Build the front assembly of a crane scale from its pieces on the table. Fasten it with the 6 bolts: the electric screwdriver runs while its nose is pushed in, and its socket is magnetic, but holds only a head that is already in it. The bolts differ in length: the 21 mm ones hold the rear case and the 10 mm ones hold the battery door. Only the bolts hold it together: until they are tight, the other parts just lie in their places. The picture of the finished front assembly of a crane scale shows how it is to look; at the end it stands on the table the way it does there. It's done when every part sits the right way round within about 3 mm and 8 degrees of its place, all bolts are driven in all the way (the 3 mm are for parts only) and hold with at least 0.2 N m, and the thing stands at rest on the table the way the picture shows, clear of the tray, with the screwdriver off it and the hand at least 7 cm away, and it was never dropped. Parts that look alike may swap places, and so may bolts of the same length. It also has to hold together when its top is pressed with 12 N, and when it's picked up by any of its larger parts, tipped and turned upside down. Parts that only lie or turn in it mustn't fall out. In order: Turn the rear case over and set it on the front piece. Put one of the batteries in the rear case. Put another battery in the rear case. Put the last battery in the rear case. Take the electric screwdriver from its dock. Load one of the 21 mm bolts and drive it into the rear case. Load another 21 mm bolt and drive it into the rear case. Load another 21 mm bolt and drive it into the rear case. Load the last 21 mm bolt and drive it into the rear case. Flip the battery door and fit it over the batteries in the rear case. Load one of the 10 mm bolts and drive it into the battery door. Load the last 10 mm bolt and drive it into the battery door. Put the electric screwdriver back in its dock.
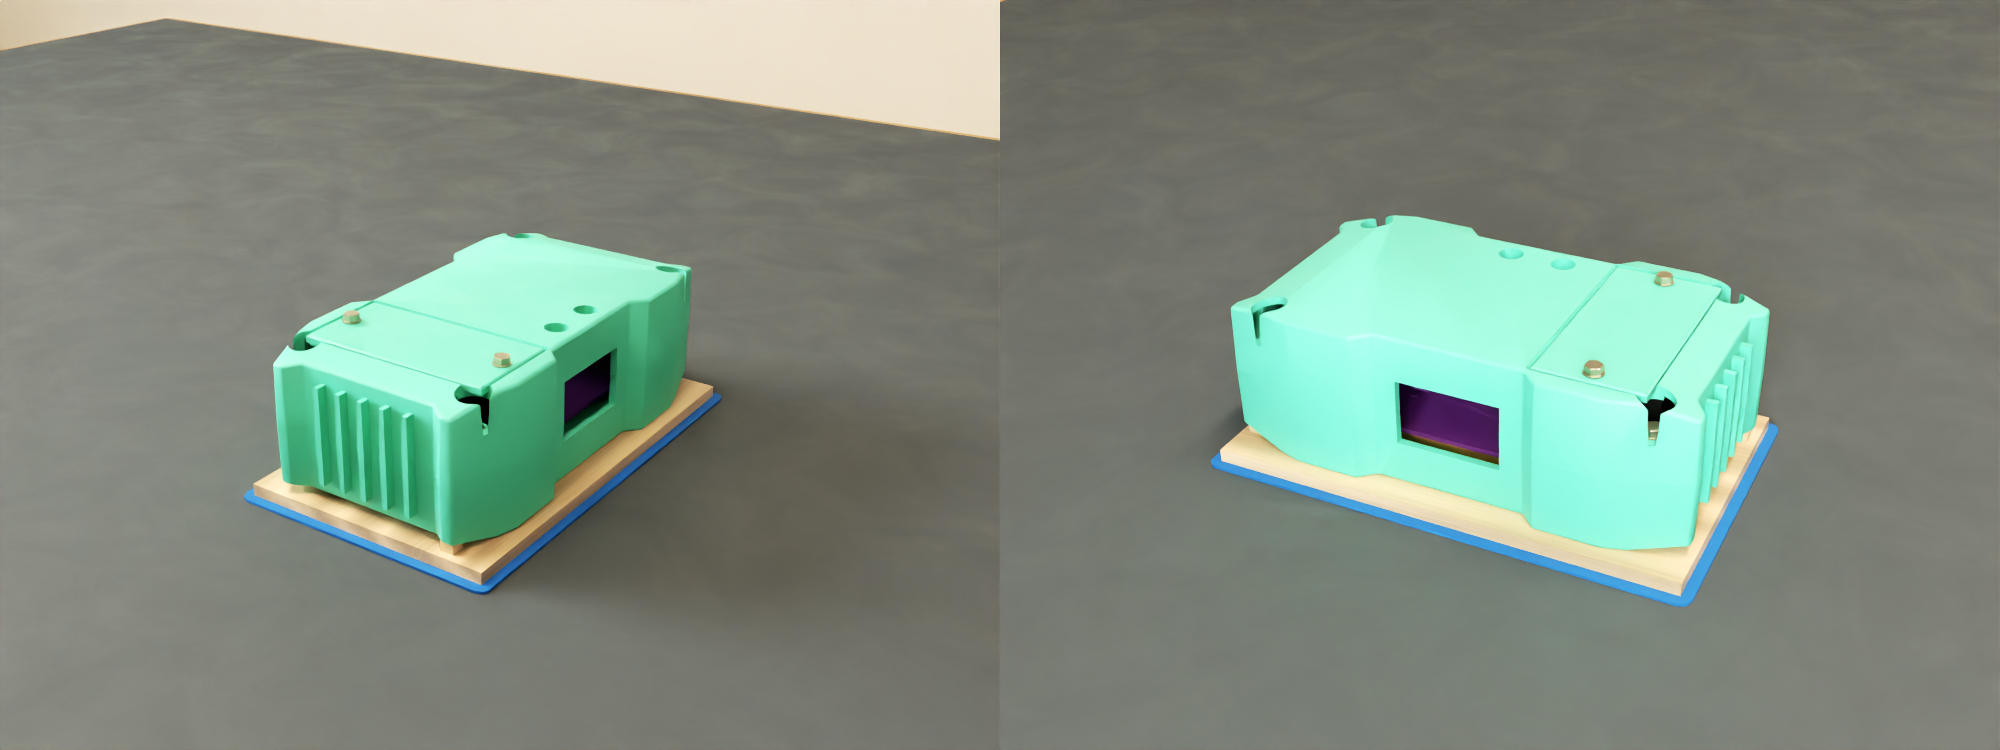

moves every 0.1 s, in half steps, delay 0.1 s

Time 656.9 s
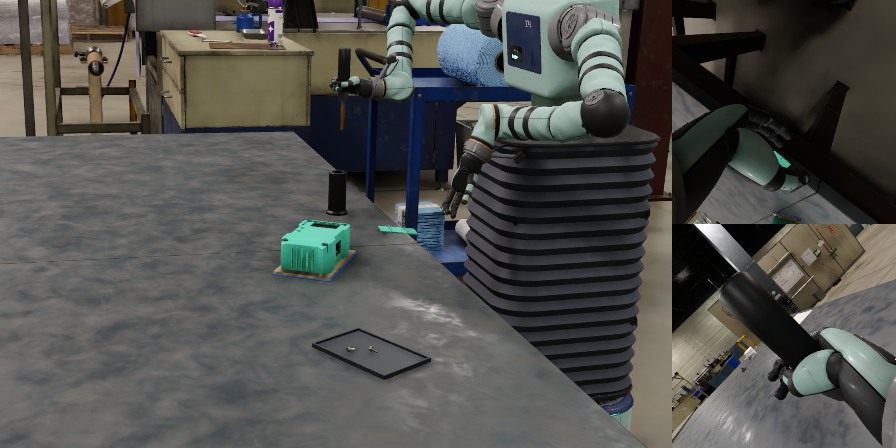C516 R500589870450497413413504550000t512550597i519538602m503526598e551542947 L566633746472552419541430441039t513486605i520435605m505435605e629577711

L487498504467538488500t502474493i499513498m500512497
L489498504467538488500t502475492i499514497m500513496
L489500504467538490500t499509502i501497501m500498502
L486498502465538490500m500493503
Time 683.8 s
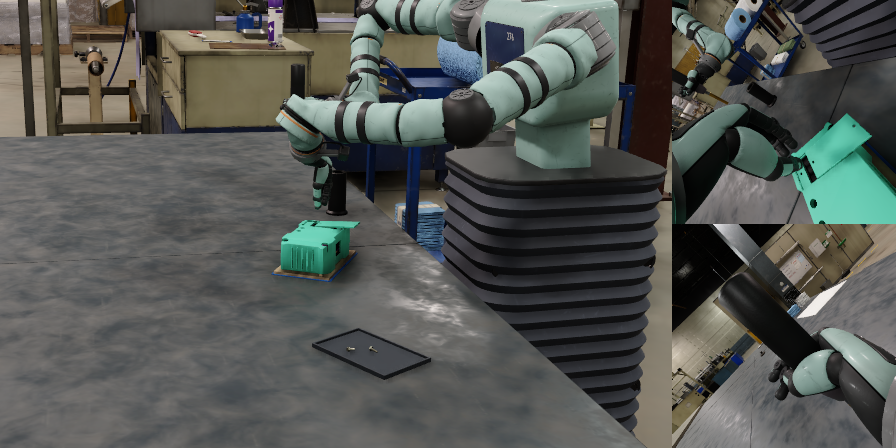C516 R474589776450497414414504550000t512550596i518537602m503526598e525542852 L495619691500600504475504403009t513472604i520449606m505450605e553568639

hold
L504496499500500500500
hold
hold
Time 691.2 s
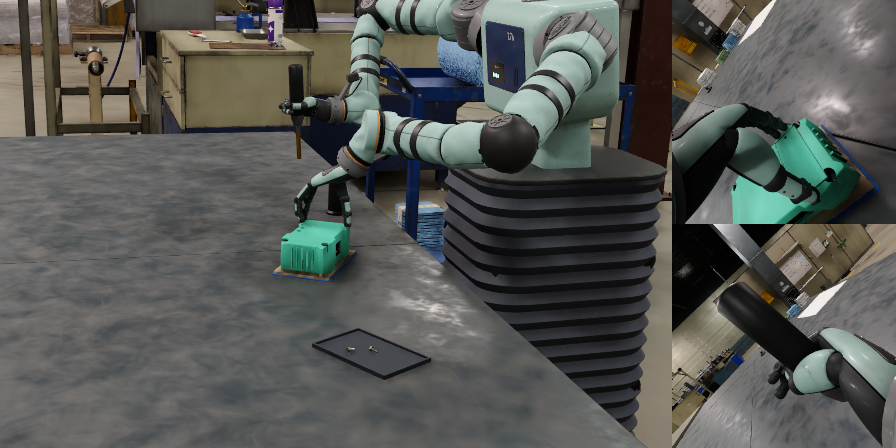C516 R474589776450497414413504550000t514556592i518535601m503527599e525542852 L498627691498600501596502472072t513503605i520418606m505419605e570576628

Rt504513489 Lt500495500i500502500m500502500
Rm500499500 Lt500496500i500502500m500502500
hold
Lt500497500i500502500
Rt504513489 Li500502500
Lt500506499i500498499m500496500
hold
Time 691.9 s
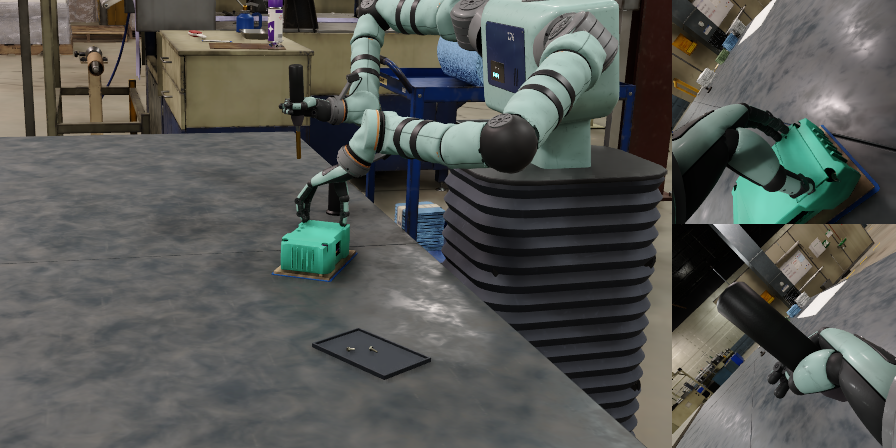C516 R474589776450497414413504550000t514557591i518535601m504528600e525542852 L498626691498600501596502472060t513495605i520423606m505423605e570576628

hold
Ri498492495m500499499 Lt500505499
L504498499t500501500
Rt504514489i498493496
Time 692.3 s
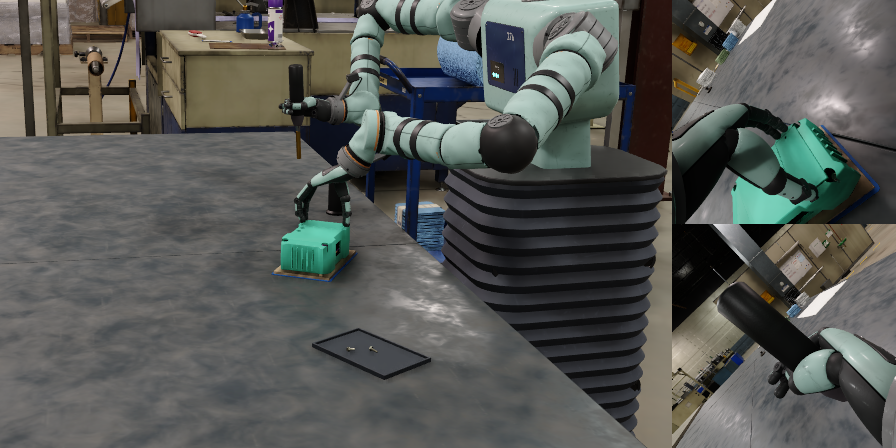C516 R474589776450497414413504550000t514557591i517534601m504528600e525542852 L498627691498600501596502472070t513502604i520420605m505420605e570576628

hold
Rt504514488
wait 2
Rm499500500
hold
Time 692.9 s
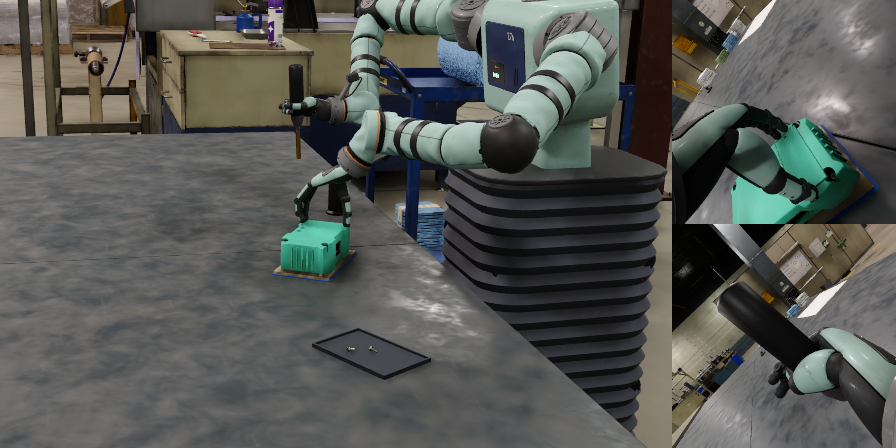C516 R474589776450497414413504550000t514557591i517534601m504528600e525542852 L498627691498600501596502472070t513502604i520420605m505420605e570576628

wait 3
Rt504514488m500500501
Ri498494497
Rm500499500 Lt500501500i500498500m500498500
Rm500498499 Lt500506500i500495500m500494500
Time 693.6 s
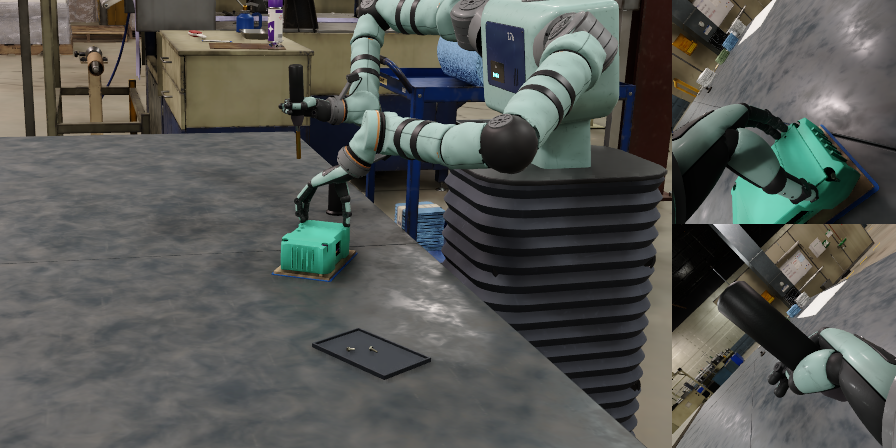C516 R474589776450497414413504550000t514557591i518534601m504529601e525542852 L498627691498600501596502472070t513502605i520420605m505420605e570576628

Rm500498498 Lt500507499m500495500
hold
Li500499500
L504488499t500499500
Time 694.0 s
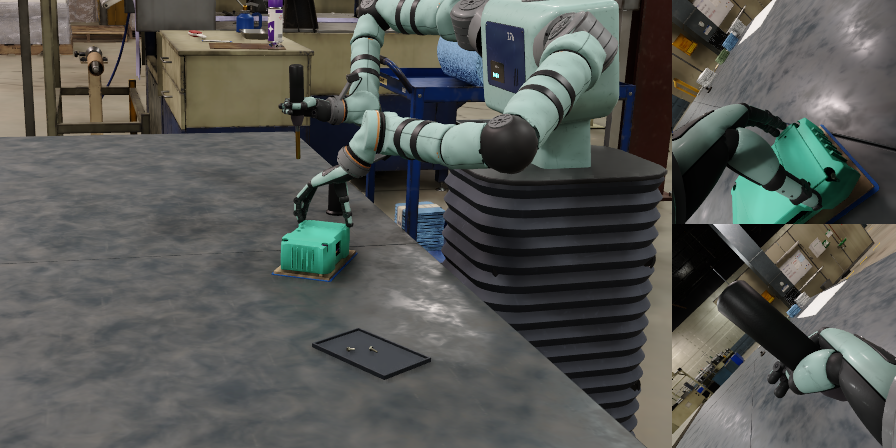C516 R474589776450497414413504550000t514558590i518535601m504528600e525542852 L498627691498600501596502472081t513508604i520415605m505415605e570577628

Rm500500501 L503476495
Rt504514488 L497470484499500498500
L493470473
Rm499498498 L492470469
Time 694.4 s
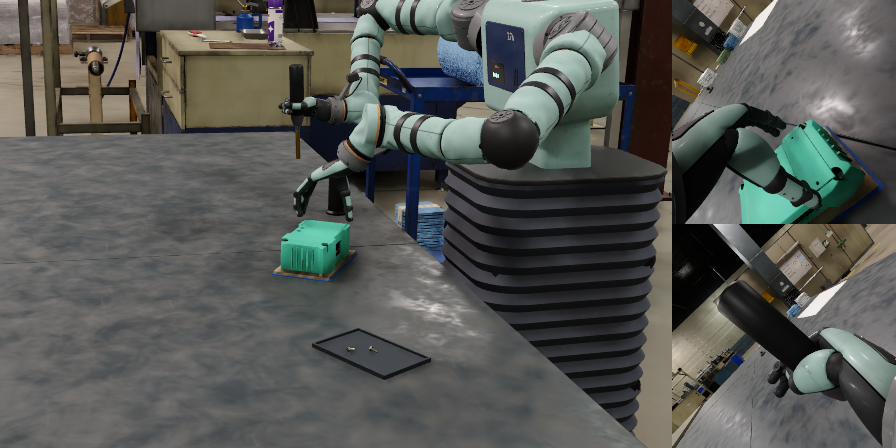C516 R474589776450497414413504550000t514558590i518535601m504529601e525542852 L498623689499600501596502472080t513507604i520414605m505414605e570574627

L495474472499500498500
L498484482
Rm500501500
Rm501501501 L502496499
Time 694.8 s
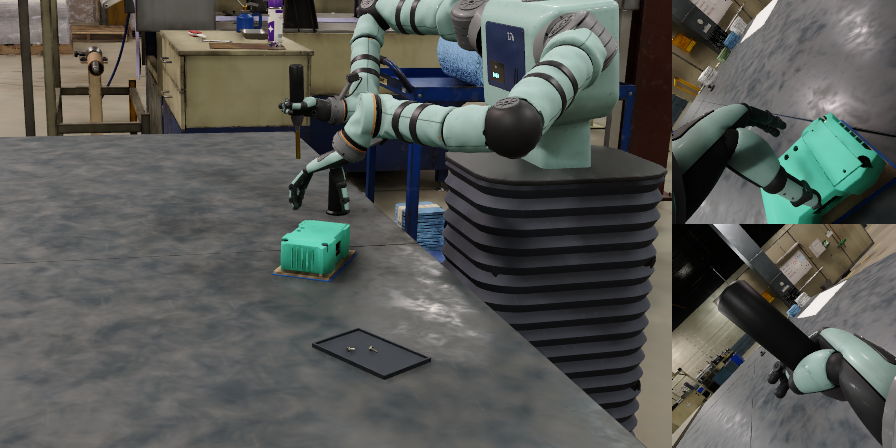C516 R474589776450497414413504550000t514558590i518535601m503528600e525542852 L496618683500600501596500472080t513507604i520414605m505414605e571569624

Rt503514487
hold
Rt504513488m499498498
Rt504512489m499497498
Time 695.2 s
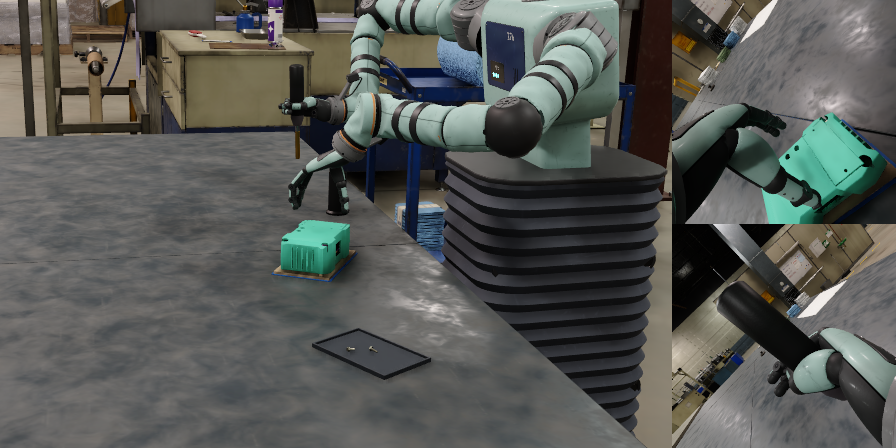C516 R474589776450497414413504550000t514559589i518535601m504530601e525542852 L496618683500600501596500472080t513507604i520414605m505414605e571569624

Rt504512490m499498499
Rm500500501
hold
Rm500499499
Rm500498498
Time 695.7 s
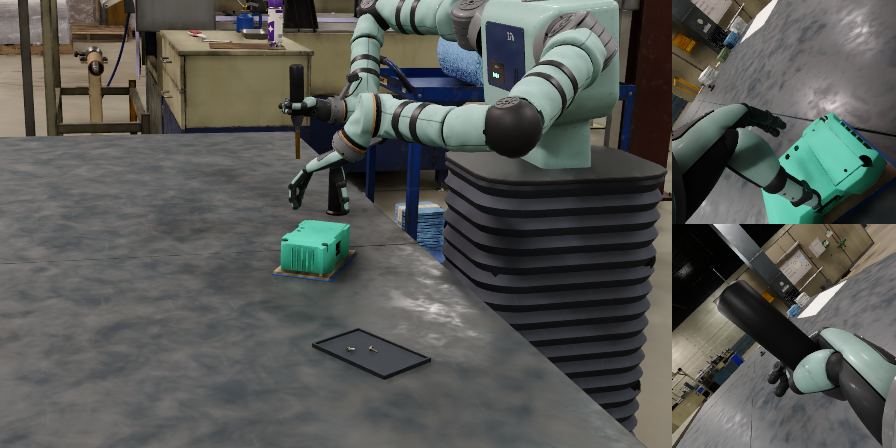C516 R474589776450497414413504550000t514559589i518535601m504529600e525542852 L496618683500600501596500472080t513507604i520414605m505414605e571569624

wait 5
Rm499500500
hold
hold
Rm500500501
hold
hold
Rm500499498
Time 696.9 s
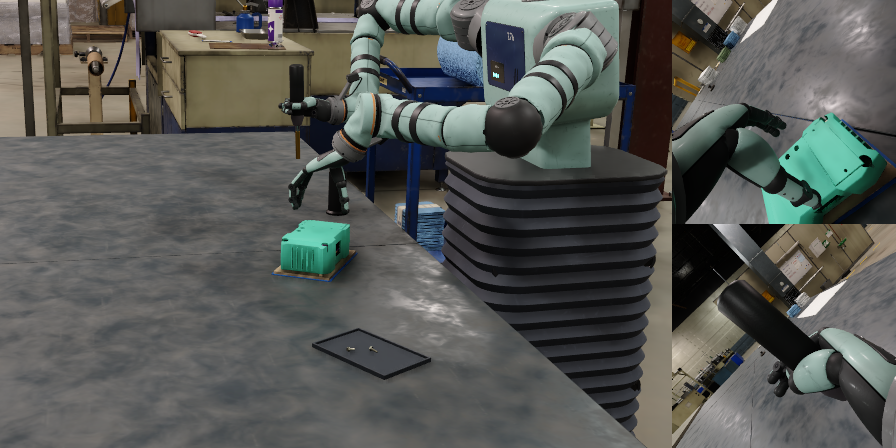C516 R474589776450497414413504550000t515559589i518535601m504529601e525542852 L496618683500600501596500472080t513507604i520414605m505414605e571569624

Rm500498498
Rm500499499
hold
hold
hold
Rt503512490
hold
hold
hold
hold
hold
hold
hold
hold
hold
hold
hold
hold
hold
hold
Ri497493496
hold
hold
hold
hold
hold
hold
hold
hold
hold
hold
hold
hold
hold
Rt502512490
hold
hold
hold
hold
hold
hold
hold
hold
hold
hold
Rt503512490
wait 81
Ri498494497
hold
hold
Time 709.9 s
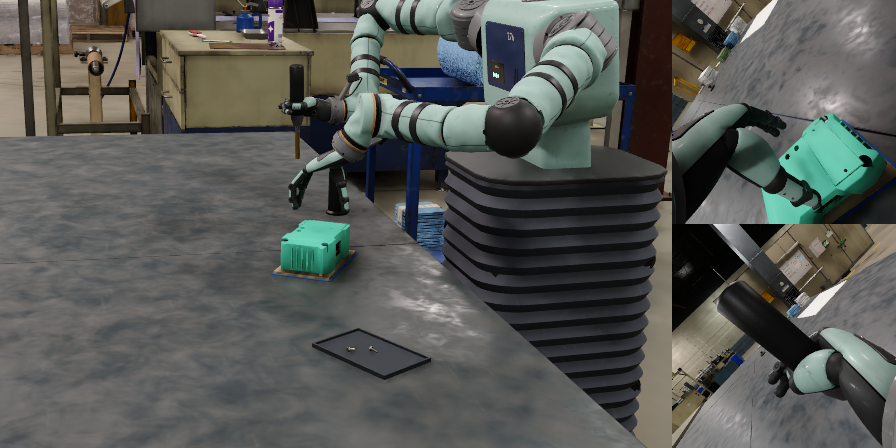C516 R474589776450497414413504550000t514559589i518534601m504529600e525542852 L496618683500600501596500472080t513507604i520414605m505414605e571569624

Ri498492496
hold
hold
Ri498492495
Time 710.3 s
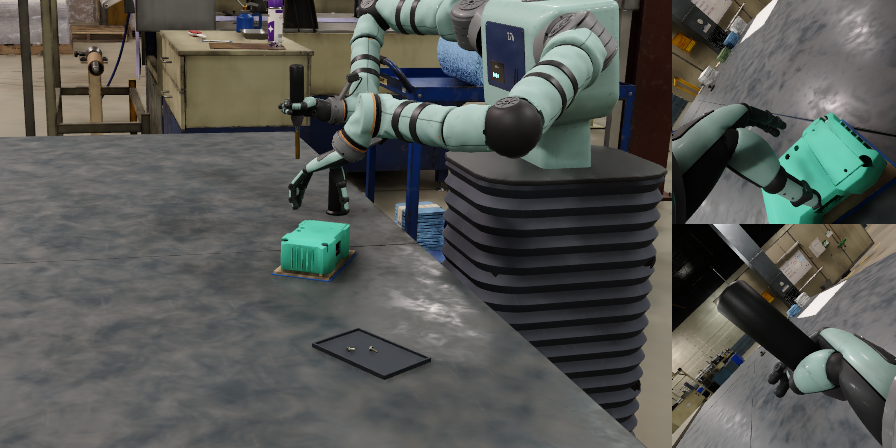C516 R474589776450497414413504550000t514559589i517534601m504529600e525542852 L496618683500600501596500472080t513507604i520414605m505414605e571569624

hold
Ri498493496
Ri499495497
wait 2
Ri499494497
hold
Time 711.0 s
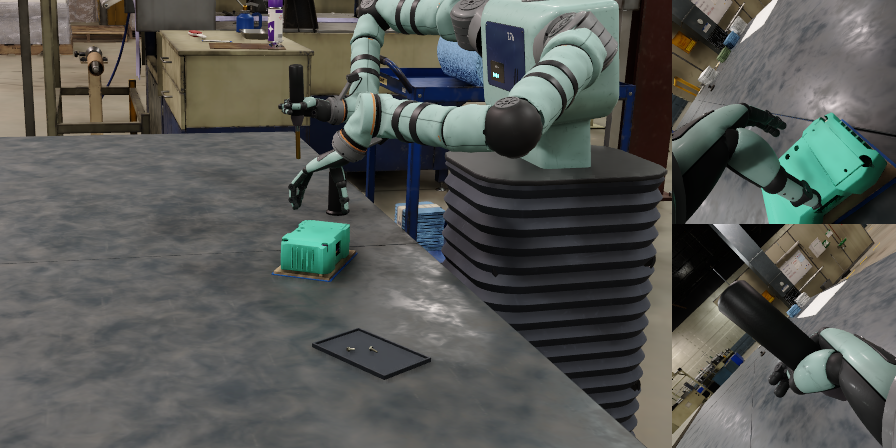C516 R474589776450497414413504550000t513559589i517534601m504529600e525542852 L496618683500600501596500472080t513507604i520414605m505414605e571569624

hold
Li499500500m500507500
Lt500502500i497498500m499528493
Lt500503499i494497499m499544474
Li494498499m500538461
Lm501519467
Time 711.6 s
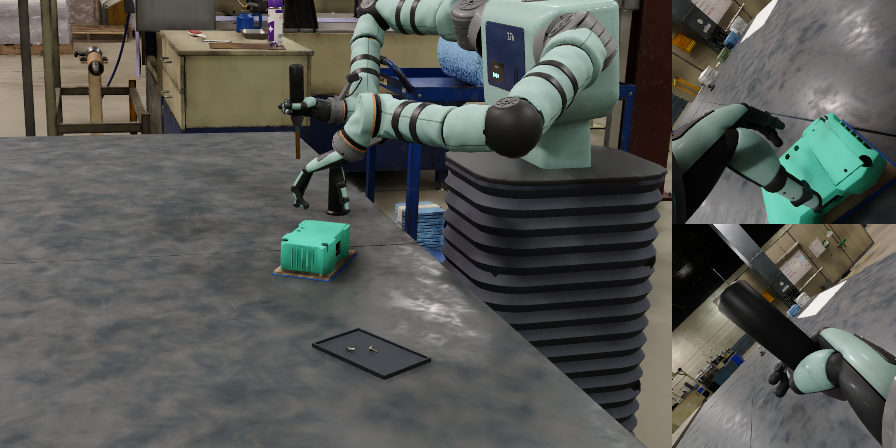C516 R474589776450497414413504550000t513559589i517535601m504529600e525542852 L496618683500600501596500472068t513509604i517412604m504444596e571569624

Lt500501500
Lm500501494
hold
hold
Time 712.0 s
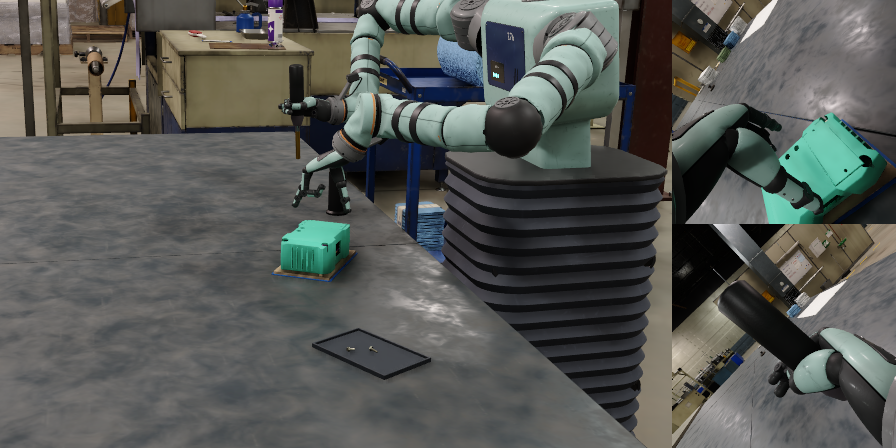C516 R474589776450497414413504550000t513559589i517535601m504529600e525542852 L496618683500600501596500472061t513511603i513411604m505463563e571569624

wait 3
L502490499
L502476499
L502466499
L502464499
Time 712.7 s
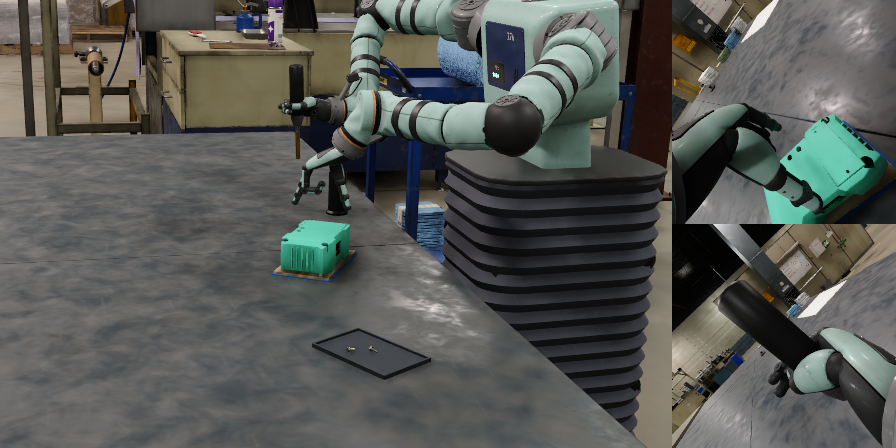C516 R474589776450497414413504550000t513559589i517535601m504529600e525542852 L496616683500600501596500472061t513510603i513411604m505463563e571568624

L504470499
L504484499
hold
Rm500499499
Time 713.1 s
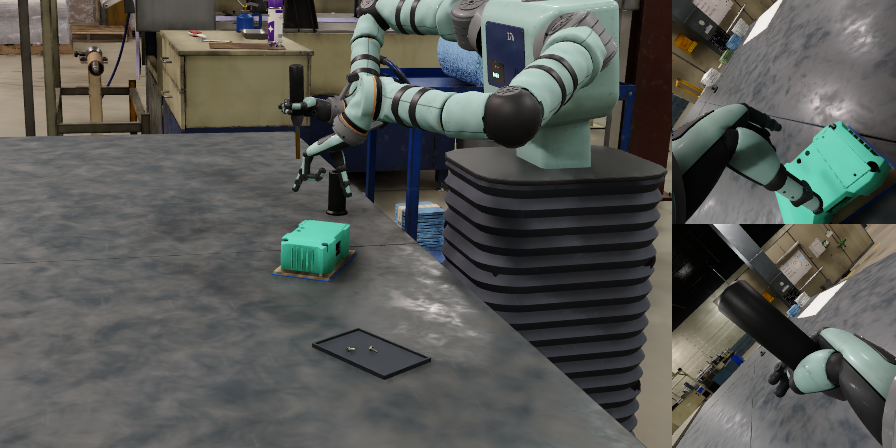C516 R474589776450497414413504550000t513559589i517535601m504529600e525542852 L496611683500600501596500472061t513510603i513411604m505463563e570565623

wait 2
Rm500499500
hold
B500501500
B500506500
Rm499498499 B499516500
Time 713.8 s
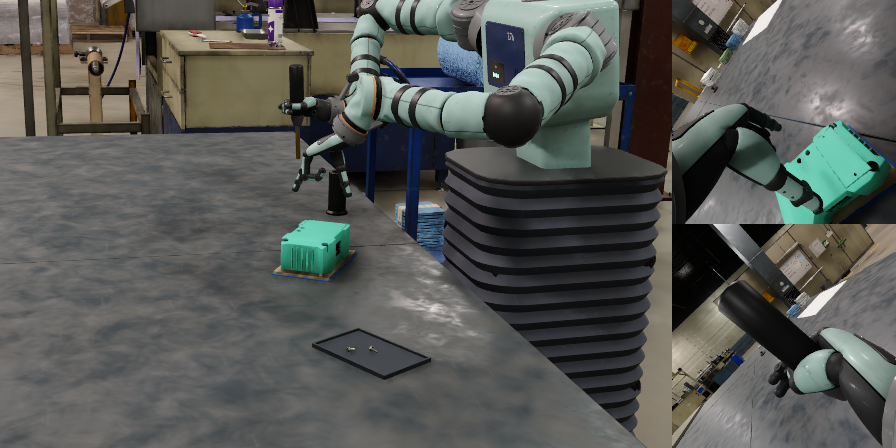C516 R474589775450497414413504550000t513559589i517535601m504529601e525542852 L496611683500600501596500472061t513510603i513411604m505463563e570565623

B498527500
B497537500
Ri499494497m500499499 B497545501
B496553501
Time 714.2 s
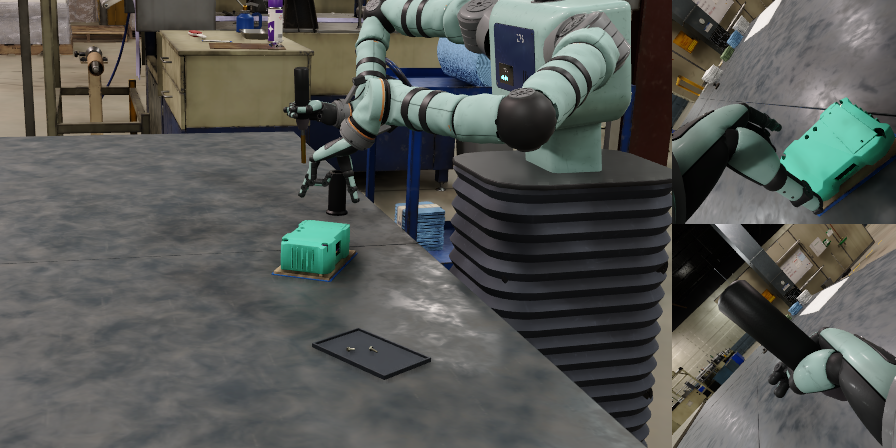C516 R478589763450497413413504550000t514559589i517535601m504529601e529542842 L500611670500600501596500472061t513510603i513411604m505463563e574565612

B496559500
B496563500
B496565501
B496566501
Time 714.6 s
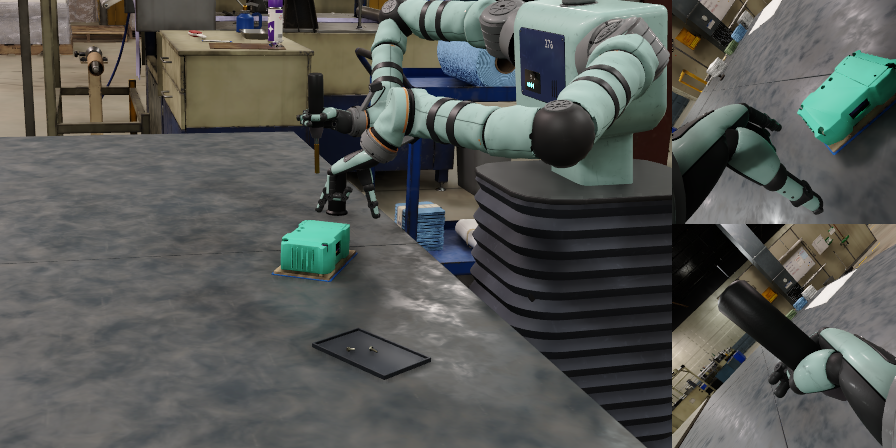C516 R487589737450497413413504550000t513559589i517535601m504529600e537542817 L509611645500600501596500472061t513510603i513411604m505463563e582565588

B496564500
B496561500
B496556501
B496550501
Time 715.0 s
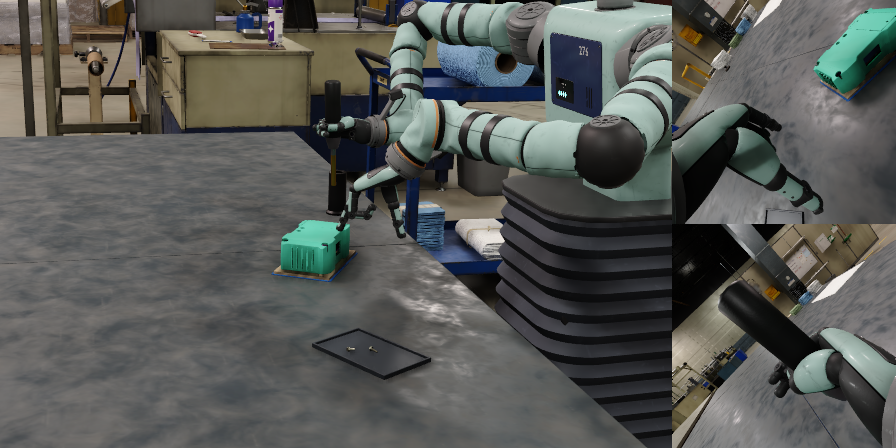C516 R496589710450497413413504550000t513559589i517535601m504529600e546542790 L518611618500600501596500472061t513510603i513411604m505463563e591565561

B497542500
B498532500
B498521500
B499511500
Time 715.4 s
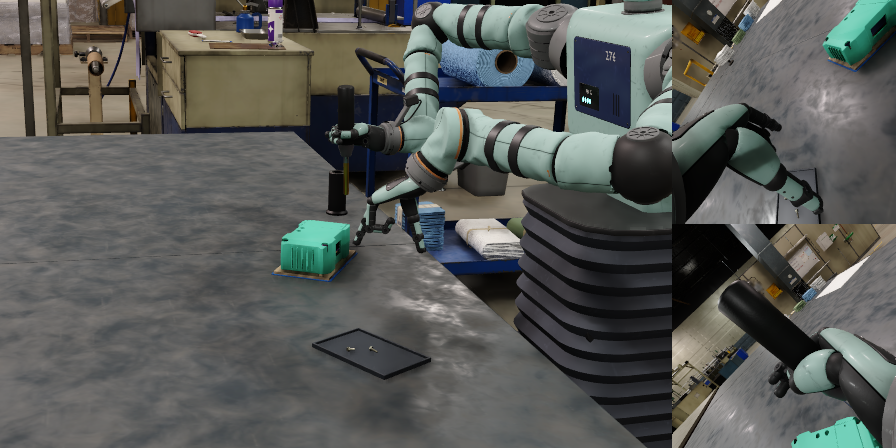C516 R501588693450498413413504550000t513559589i517535601m504529600e551542773 L523611601500600501596501472061t513510603i513411604m505463563e597565543

hold
hold
hold
hold
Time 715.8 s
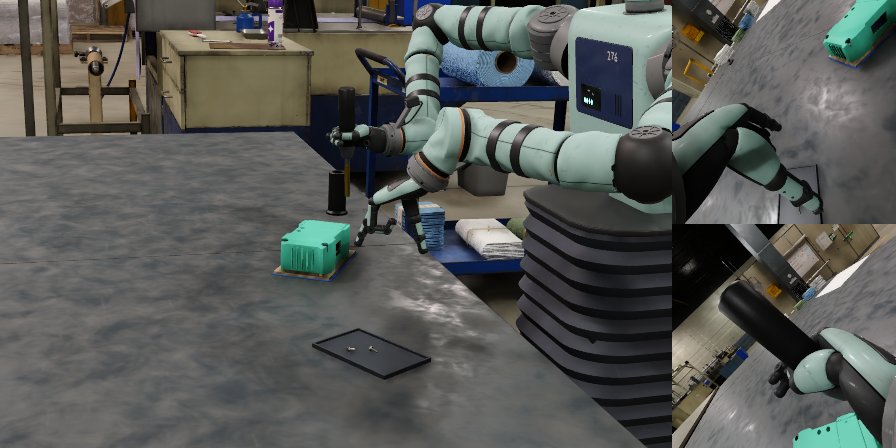C516 R501589693450497413413504550000t513559589i517535601m504529600e552542770 L523611601500600501596500472061t513510603i513411604m505463563e598565541

hold
hold
hold
hold
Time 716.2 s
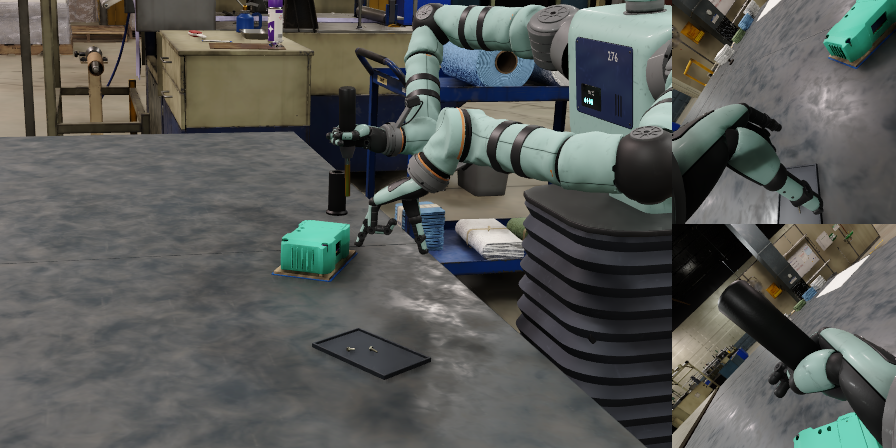C516 R501589693450497413413504550000t513559589i517535601m504529600e552542770 L524611600500600501596500472061t513510603i513411604m505463563e598565541

hold
hold
hold
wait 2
Lt500499500i500501500
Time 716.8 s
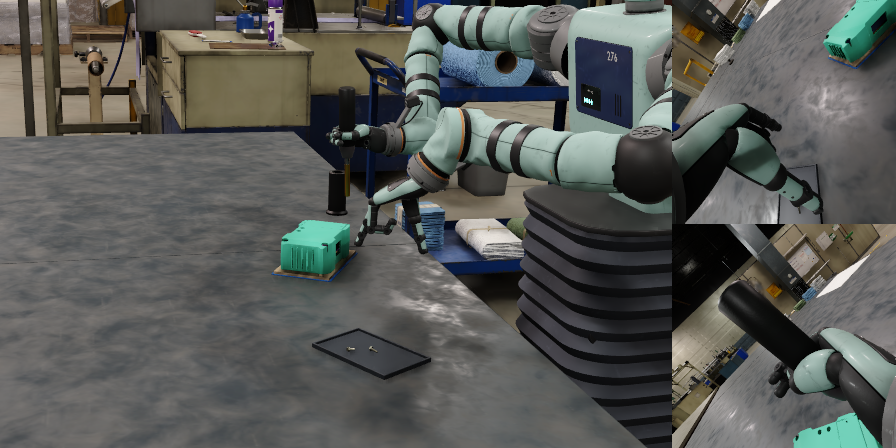C516 R501589693450497413413504550000t513559589i517535601m504529600e552542770 L524611601500600501596500472061t513510603i513411604m505463563e598565541

L503500495500494500500t500494501i500506501
L503506489503488501500t500491499i500511497
L501514483504480501500t500488494i500515489
L501520477504472501500t500487488i500513487
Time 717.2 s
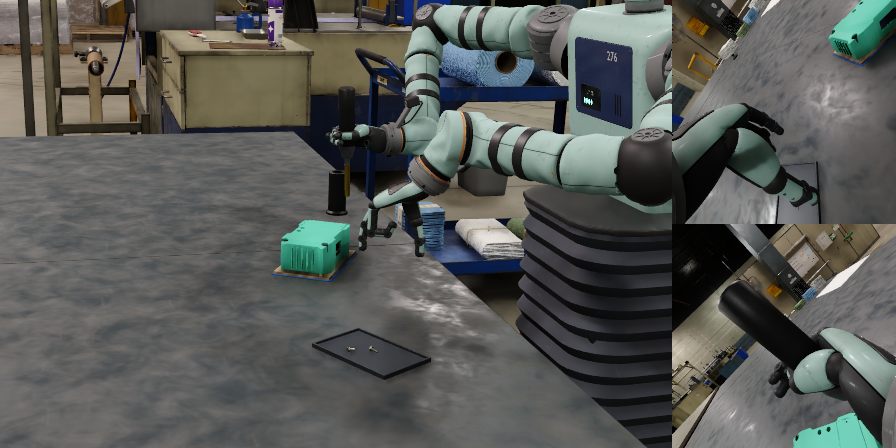C516 R501589693450497413413504550000t513559589i517535601m504529600e552542770 L524612599500600502598501479047t513503604i513422603m505463563e599566541

L500522475504468501500t500489488i500510491
L500524475506468500500t501489492i501510496
L502524474507466502500t501490496i501509499
L501524472505466503500t501490499i501511500
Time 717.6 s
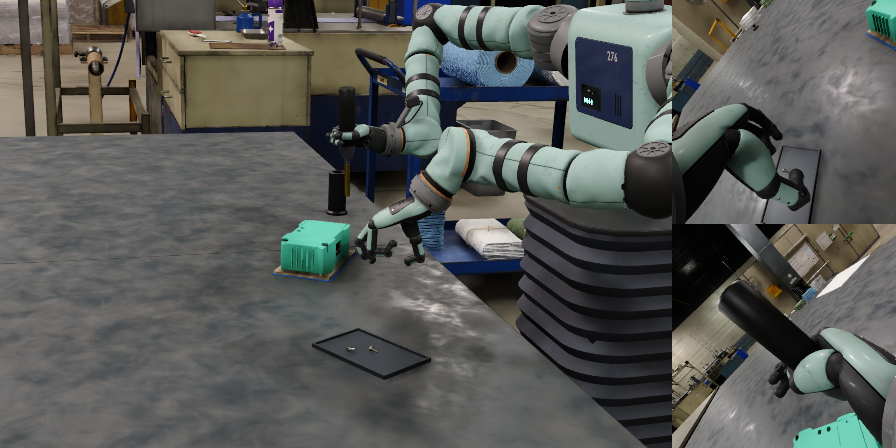C516 R501589693450497413413504550000t513559589i517535601m504529600e552542770 L523618594499600507600501503025t513487591i513437592m505463563e601570541

Rt502511491 L501526472505466503500t501490500i501505500
L502526474505466503500i501505500
L503526476503468503500t501495500i501504500
L502526474503468503500t500501499i500502499
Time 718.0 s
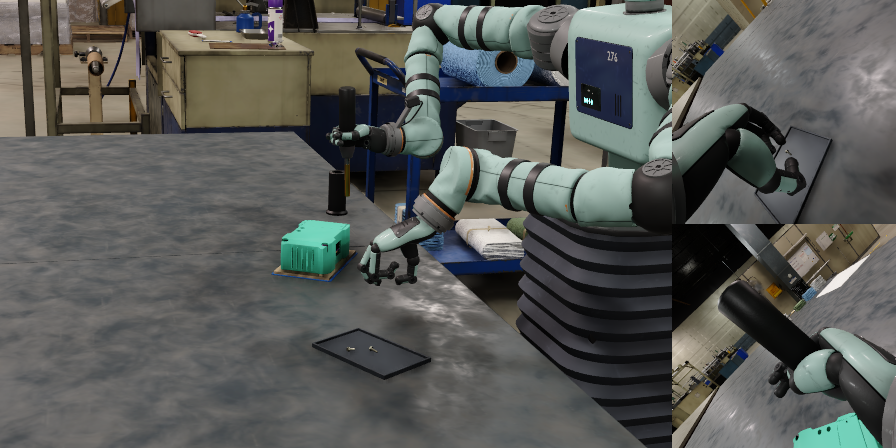C516 R501589693450497413413504550000t513559589i517535601m504528600e552542770 L523624588495599510596502529010t514477591i515445592m505464563e604575542

L501524472505466503500t500497497i501509496m500500498
L501524472506466504500t501488494i503516492m501500497
L500528468504460505500t502480489i504520487
L501534464504454505500t500504502i499494503m500500499
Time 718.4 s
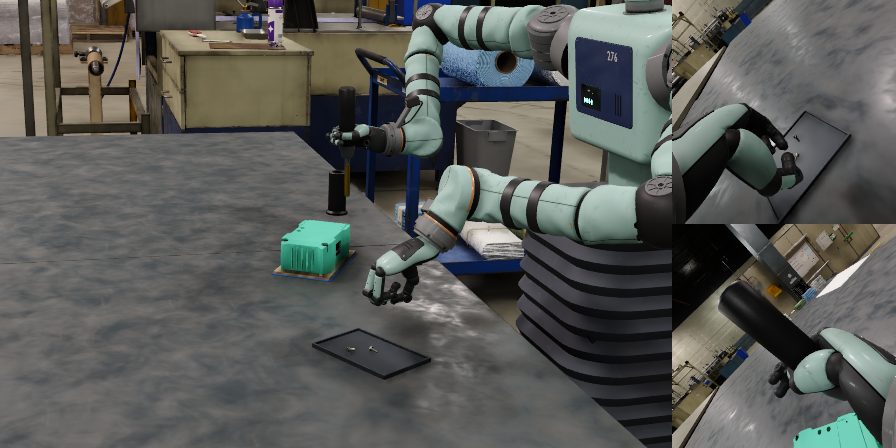C516 R501589693450497413413504550000t513559589i517535601m504528600e552542770 L522631582490599512585502553000t515469587i517457586m505464560e606580544

L501536466504456507500t499506504i498490506m500500502e502528520
L501532470504462507500i498490505
L501524479502470506500
L502514487501478504500
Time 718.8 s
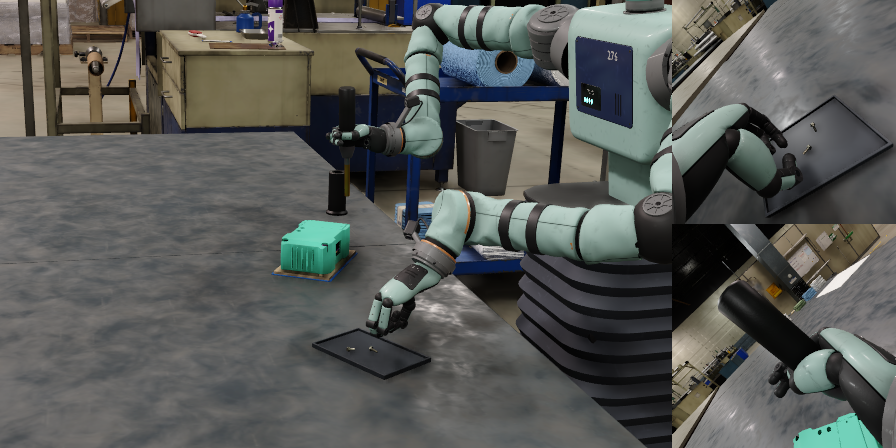C516 R501589693450497413413504550000t513559589i517535601m504528600e552542770 L522638575482598511565503576005t514473590i515448591m506464562e608587547

L504506492501488502500
L503500497
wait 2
Ri499493496
hold
L502498499
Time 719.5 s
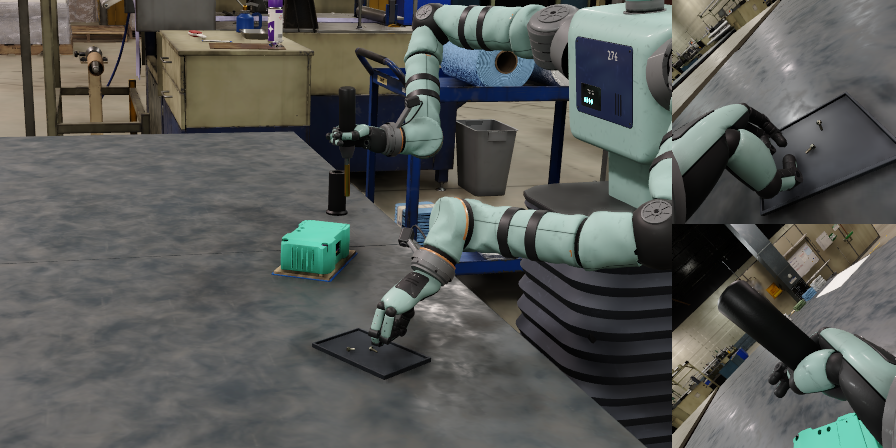C516 R501589693450497413413504550000t513559589i517534601m504528600e552542770 L522640573480598510558504581006t514474590i515448591m506464562e608589549

Rt503512490i499494497
hold
hold
L502496499
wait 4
L500498500
L492502507
L483508514
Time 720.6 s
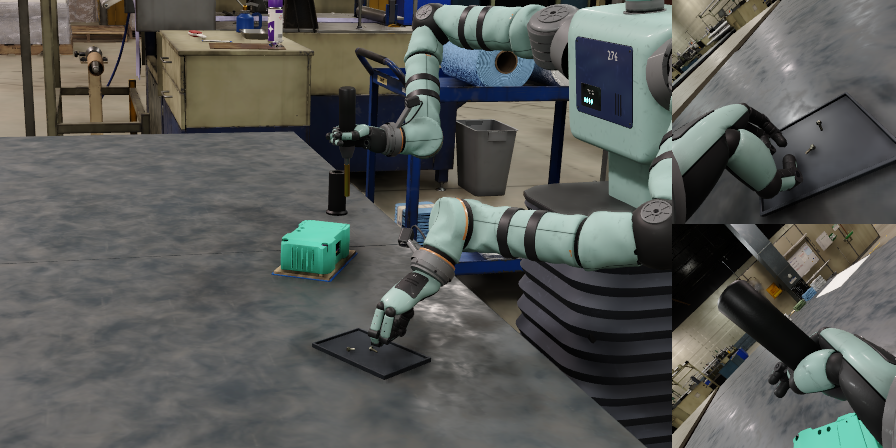C516 R501589693450497413413504550000t513559589i517535601m504529600e552542770 L522640573480598510558504581006t514474590i515448591m506464562e608589550

L483516514
L490520508
L497516503
L502508499500498500500
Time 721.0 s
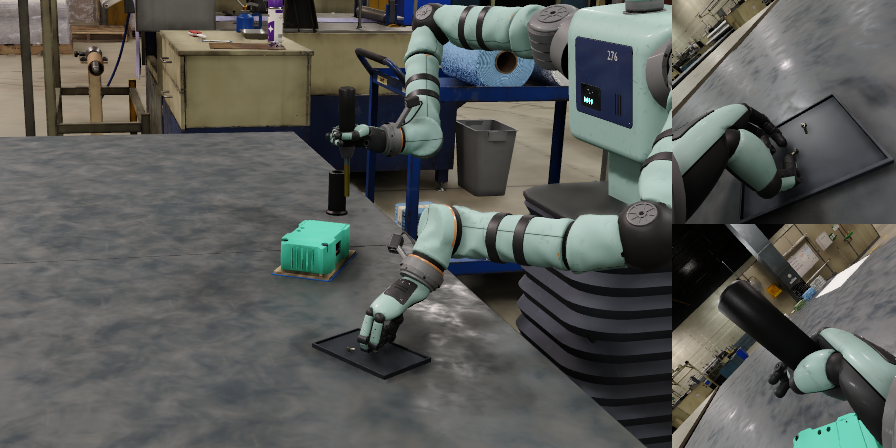C516 R501589693450497413413504550000t513559589i517535601m504529600e552542770 L518644576480598510559503581006t514474590i515448591m506464562e604591553

L502502499
Lt500500501
hold
hold
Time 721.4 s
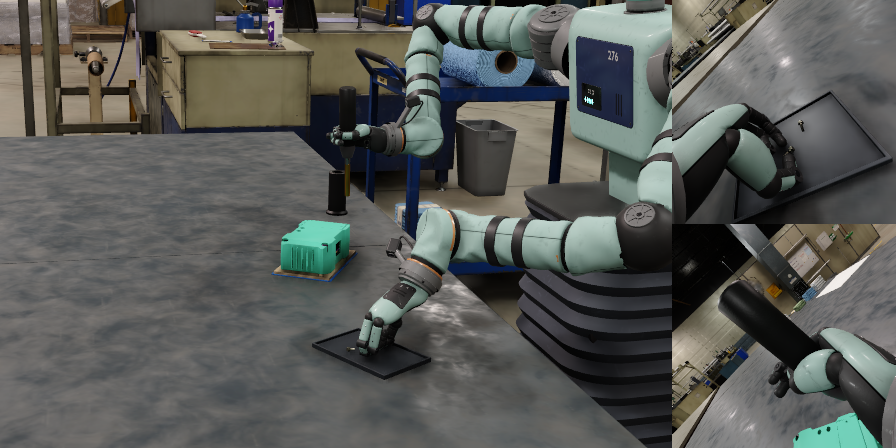C516 R501589693450497413413504550000t513559589i517535601m504529600e552542770 L518645576481598510558503581005t514473590i515448591m506464562e604591554

hold
Lt501501502
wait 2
Lt500500501i500501500
Lt500498499i500503499m500500499
Lt501495498i501505498m500500497
Lt501494497i501506497
Lt501495499i501505498m500500497
Lt500496500m500500497
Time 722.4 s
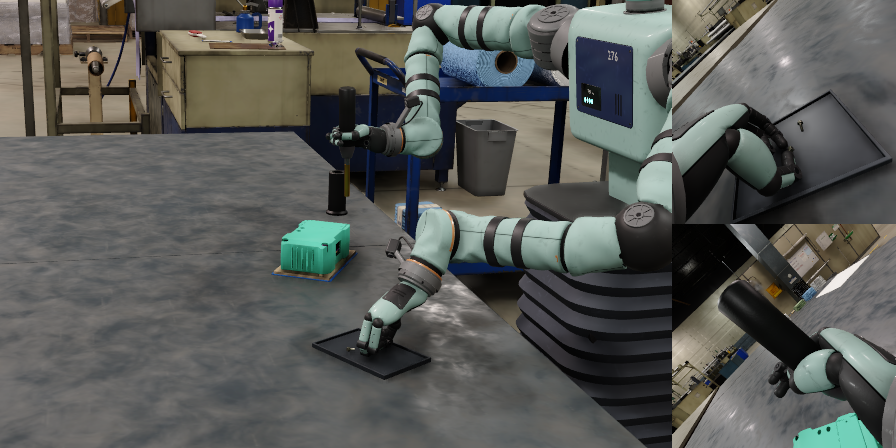C516 R501589693450497413413504550000t513559589i517535601m504529600e552542770 L518646576481598510558503581000t515469588i516452590m506464560e604592554

Lt500499501
Lt500497500i500502500m500500497
Lt500497499i500503499
Lt500496499i501504499m500500498
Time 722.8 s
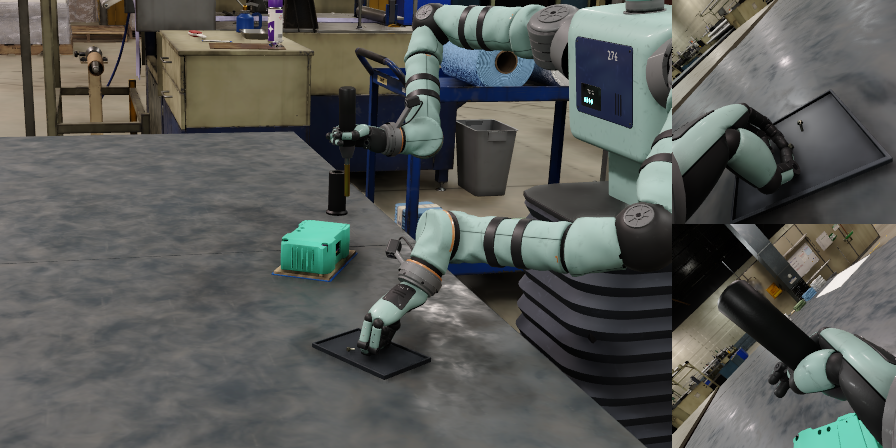C516 R501589693450497413413504550000t513559589i517535601m504529600e552542770 L518646576481598510558503582000t516467588i516454589m506464556e604592554

Lm500499498
hold
Lt500495498i500504498
Lm500499499
